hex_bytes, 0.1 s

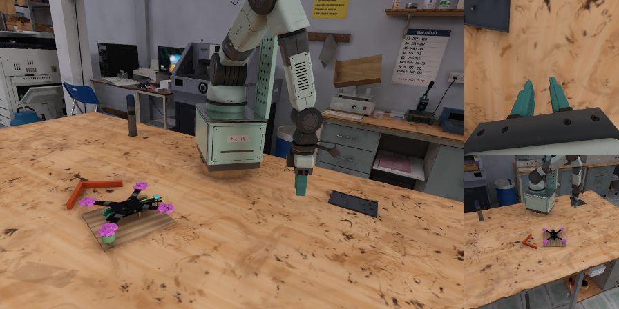R 235 388 733, 10 99 4, -13 5 -99, 30. Camera 1220, 3 37 93, 100 -7 0

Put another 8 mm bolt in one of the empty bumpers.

90679784380781471DAE4
